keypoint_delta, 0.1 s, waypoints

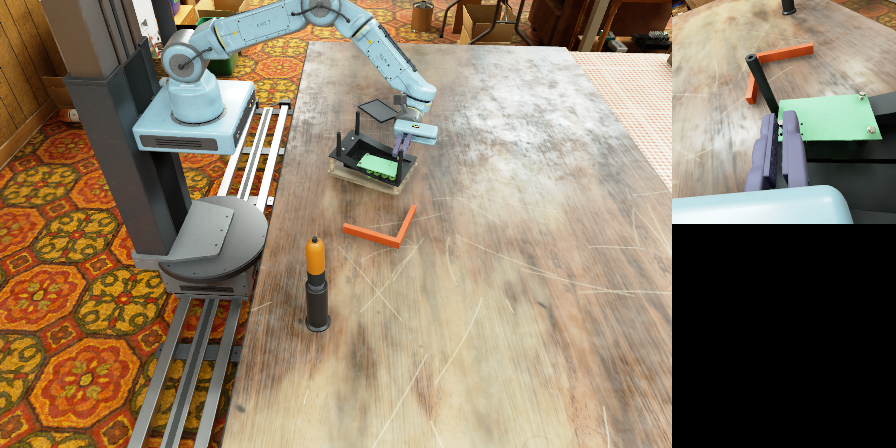R 152 663 950, -32 29 -90, -94 0 33, 6. Base. Camera 1508, 0 69 72, 100 0 0

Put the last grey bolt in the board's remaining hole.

R499507499496501502504501499 B500500500
